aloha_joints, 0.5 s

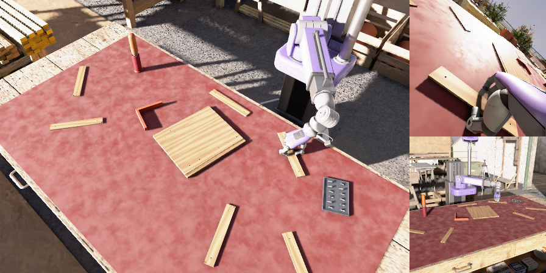R joints -37 88 65 -34 -81 80, 576 275 -2, -2 2 -100, 77 -64 -3, 9, tips 17 26 105, 18 68 104, 7 32 76, -8 29 69, -16 30 60. Torso joints 480. Base. Camera 1408 528 1092, -47 -42 -77, -66 75 0
[-0.644, 1.539, 0.065, -0.601, -1.412, 1.402, 0.10, 0.017, 0.026, 0.105, 0.018, 0.068, 0.104, 0.007, 0.032, 0.076, -0.008, 0.029, 0.069, -0.016, 0.030, 0.060, 0.480, 0.000, 0.000, 0.000]

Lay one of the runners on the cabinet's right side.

[-0.644, 1.544, 0.066, -0.598, -1.420, 1.400, 0.00, 0.018, 0.034, 0.101, 0.019, 0.060, 0.101, 0.007, 0.032, 0.071, -0.008, 0.029, 0.064, -0.017, 0.031, 0.057, 0.480, 0.000, 0.000, 0.000]
